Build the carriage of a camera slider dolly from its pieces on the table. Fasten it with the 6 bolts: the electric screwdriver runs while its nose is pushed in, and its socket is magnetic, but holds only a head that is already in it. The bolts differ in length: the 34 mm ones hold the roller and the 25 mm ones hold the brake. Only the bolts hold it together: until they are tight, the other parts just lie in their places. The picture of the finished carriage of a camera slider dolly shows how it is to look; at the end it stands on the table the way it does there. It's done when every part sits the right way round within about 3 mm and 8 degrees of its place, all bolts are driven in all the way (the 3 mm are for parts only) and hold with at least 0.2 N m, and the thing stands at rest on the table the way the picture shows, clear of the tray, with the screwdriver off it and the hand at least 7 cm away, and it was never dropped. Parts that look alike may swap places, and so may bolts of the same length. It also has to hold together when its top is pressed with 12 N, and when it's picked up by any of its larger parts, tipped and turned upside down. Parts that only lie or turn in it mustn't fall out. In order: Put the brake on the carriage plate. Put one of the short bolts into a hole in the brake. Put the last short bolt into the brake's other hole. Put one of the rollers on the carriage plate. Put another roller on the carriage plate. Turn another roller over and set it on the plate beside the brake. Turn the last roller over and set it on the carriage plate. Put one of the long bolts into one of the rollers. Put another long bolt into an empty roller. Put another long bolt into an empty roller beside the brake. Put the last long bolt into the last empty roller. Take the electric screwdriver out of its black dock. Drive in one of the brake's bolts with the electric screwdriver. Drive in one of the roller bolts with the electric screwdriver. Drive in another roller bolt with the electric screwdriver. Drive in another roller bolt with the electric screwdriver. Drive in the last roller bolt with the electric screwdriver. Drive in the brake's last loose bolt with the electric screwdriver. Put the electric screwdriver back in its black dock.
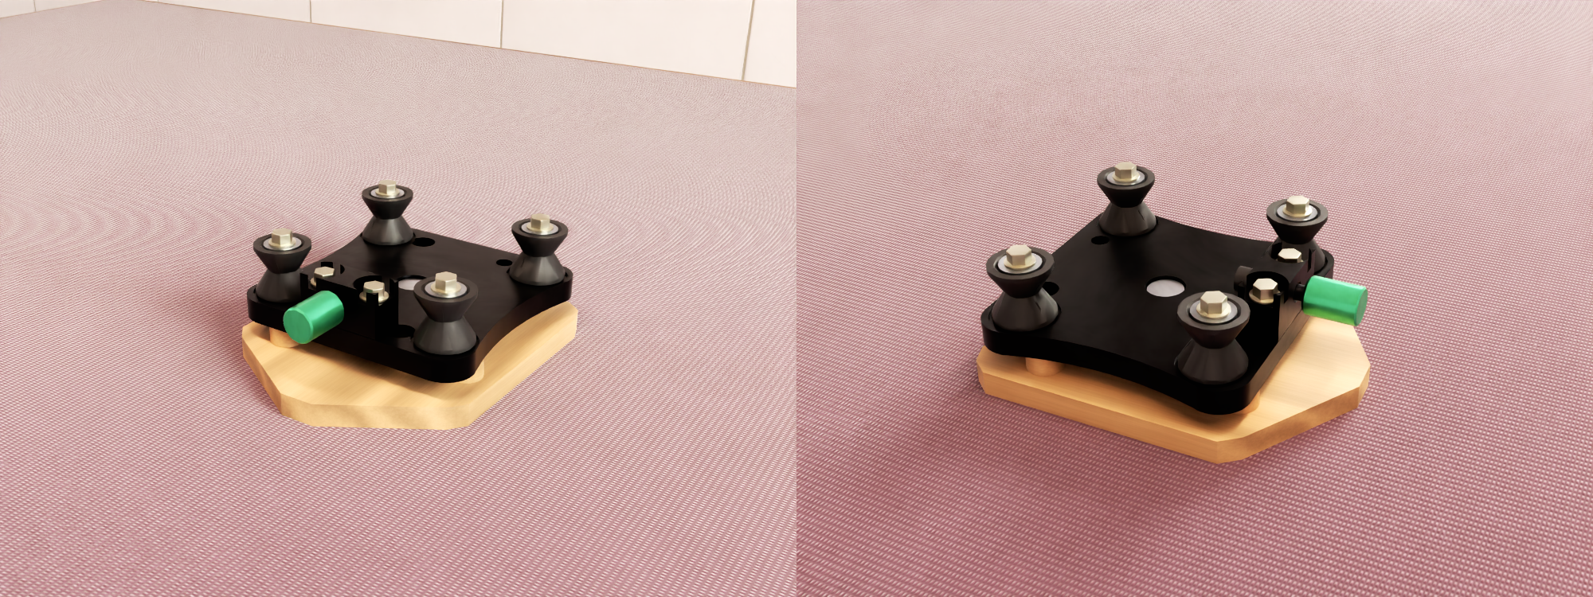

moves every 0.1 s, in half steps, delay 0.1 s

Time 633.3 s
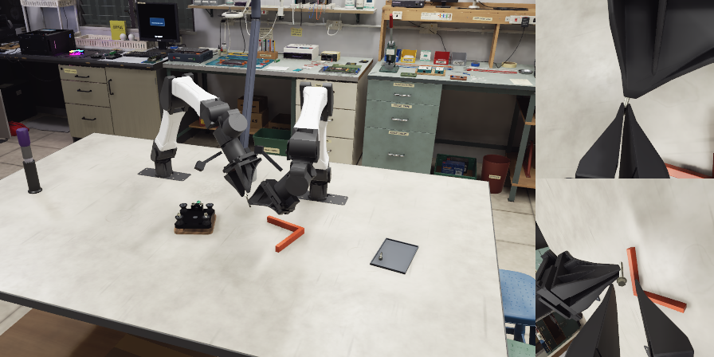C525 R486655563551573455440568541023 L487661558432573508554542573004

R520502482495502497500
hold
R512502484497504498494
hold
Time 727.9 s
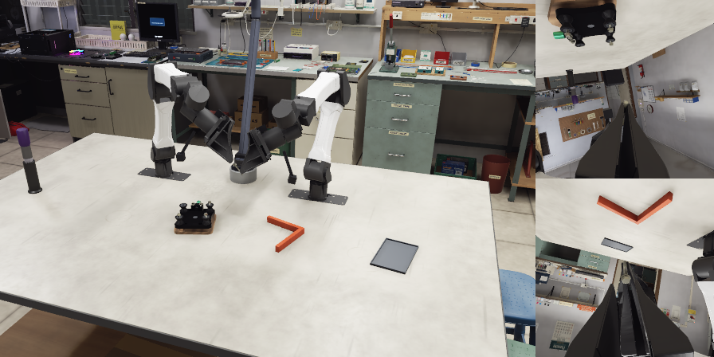C525 R476638581579556476503536593023 L480645579409539485498460408004

R520534493
hold
hold
R508530495505502503500
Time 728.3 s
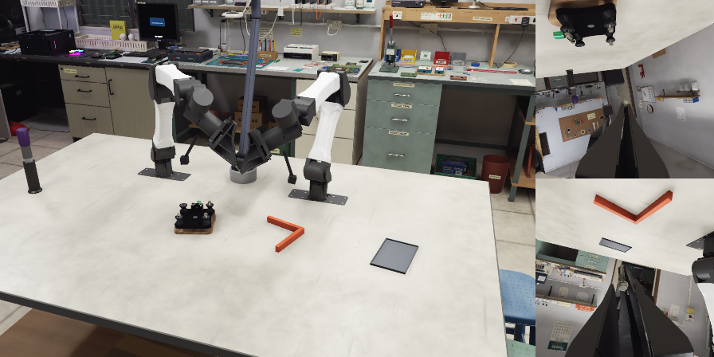C525 R479640581580556477502536593023 L480645579409539485498460408004

hold
R506530497505502503494
hold
R506528497505502503494
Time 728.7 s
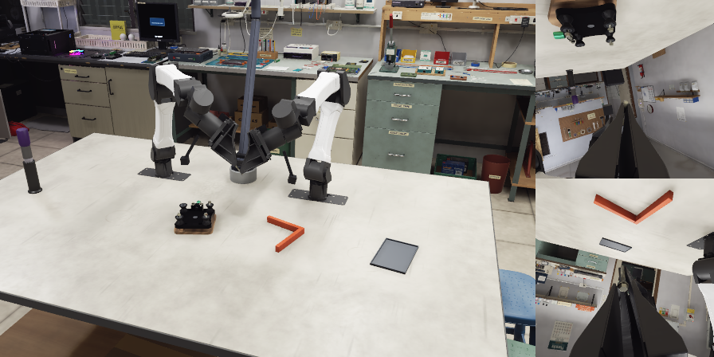C525 R479640581580556477502536593017 L480645579409539485498460408004

hold
R505528499505502503497
hold
R505528499505500503497
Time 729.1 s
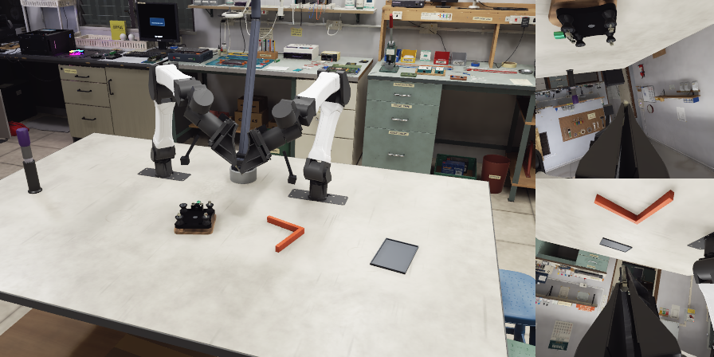C525 R479640581580556476502536593011 L480645579409539485498460408004

R505528499505500503497
R505528499505500503497
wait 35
L495494509495506504514
hold
hold
hold
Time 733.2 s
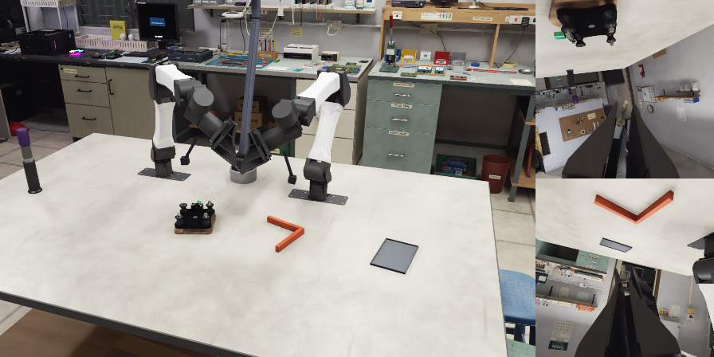C525 R479640581580556476502536593010 L480645579409539485498460408017

L496494507496506502500
R503516502503500502500 L500490512496508502500
R501500505500500500500 L506484517497510501500
R494490510497498501500 L518478520
R485484514 L529474522
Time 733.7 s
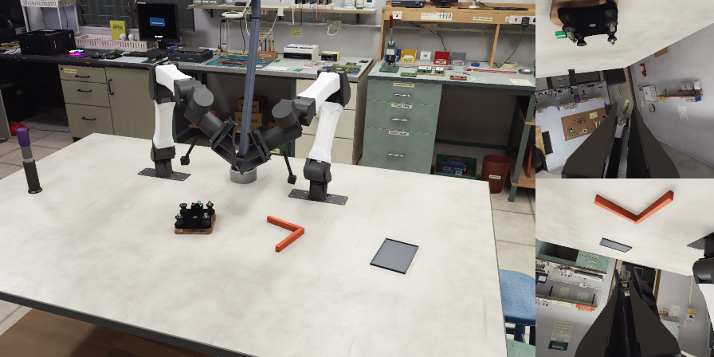C525 R479640581580556476502536593010 L480645579409539486497460408018

R469486514495498509500 L537466512497504501500
R449492512493500517500 L538462506496500502500
R426512515493502531500 L533466503495500504500
R399534515495504544500 L523474504
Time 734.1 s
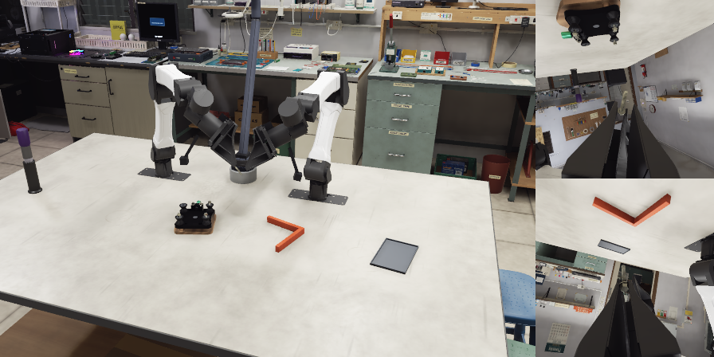C525 R477640582578558477500537593010 L485643580409539486497460408018

R377560523500502556500 L516480505496502502500
R364584534505498566500
R352596550513492573500
R346596560515488576500
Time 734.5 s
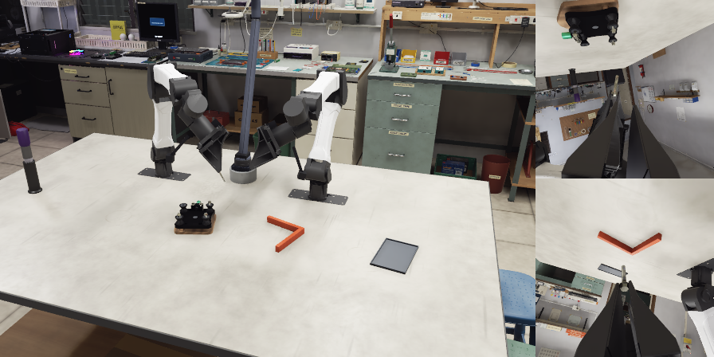C525 R465648583565572476494536593010 L487643580409540485498461408018

R348582566517484573500
R356570566519480567500
R376556561519482555500
R398546556518484545500
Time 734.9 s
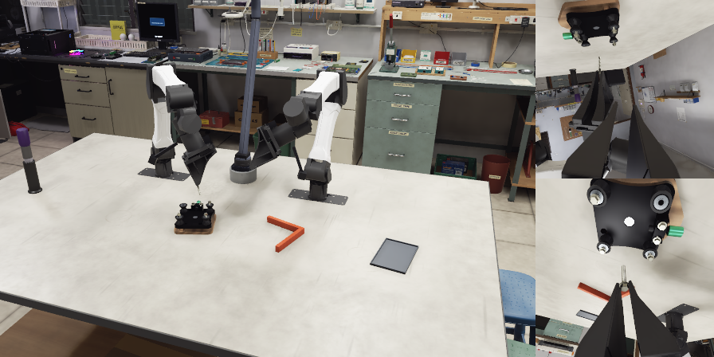C525 R447661590541590487480523595010 L487643580409540485498461408018

R425542544513486533500
R446538533
R463530523
R474518513500496507500
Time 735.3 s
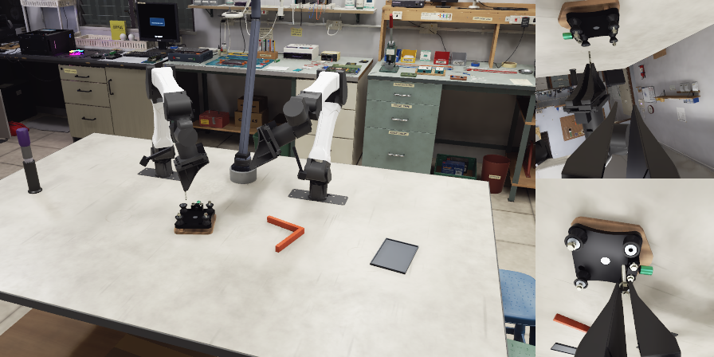C525 R438669596527596496472511595010 L487643580409540485498461408018

R483504502
hold
hold
hold
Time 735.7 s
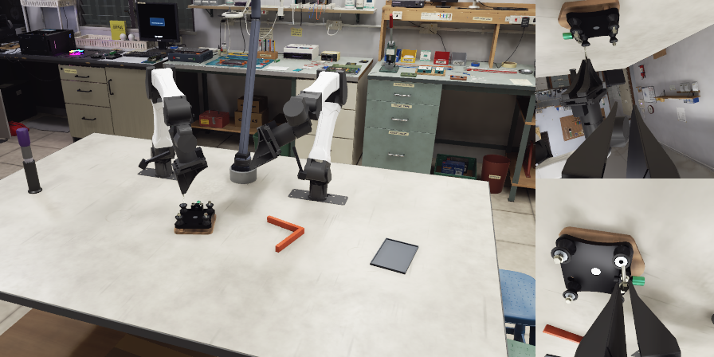C525 R436672597524597499471508595010 L487643580409540485498461408018

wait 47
R491490495493498500500
R494494494494494503500
R494496494495492504500
R494498494495492504500
